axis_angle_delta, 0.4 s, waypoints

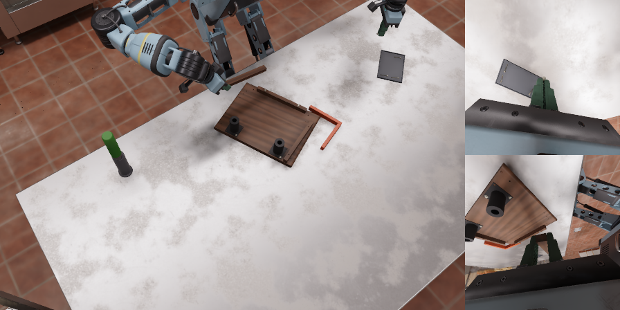R 373 -343 915, -1 58 -81, -100 0 1, 19. L 473 304 881, 0 0 -100, -82 57 0, 2. Base. Camera 1081 -807 1961, -39 28 -88, 57 83 1

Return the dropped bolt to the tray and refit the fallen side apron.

right position: -0.1 -0.1 0.0; rotation: 0.58 -0.68 -0.45 0.3; gripper: 0.0
left position: -0.1 -0.1 0.1; rotation: 0.64 -0.77 -0.09 0.1; gripper: 0.0
base: 1.9 1.5 0.0
